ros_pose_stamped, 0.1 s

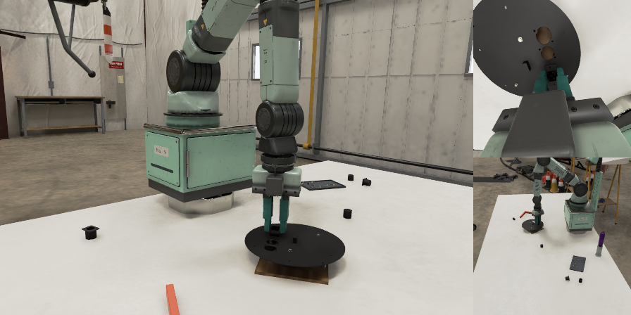R 348 -58 817, -1 1 -100, -82 -57 0, 21. Camera 806 -572 1091, -74 65 -19, 66 75 2
pose: {position: {x: 0.3484, y: -0.0583, z: 0.8171}, orientation: {x: -0.885, y: 0.466, z: 0.006, w: 0.005}}
gripper: {position: 0.0212}

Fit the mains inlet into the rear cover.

pose: {position: {x: 0.3490, y: -0.0576, z: 0.8141}, orientation: {x: -0.885, y: 0.466, z: 0.004, w: 0.009}}
gripper: {position: 0.0003}
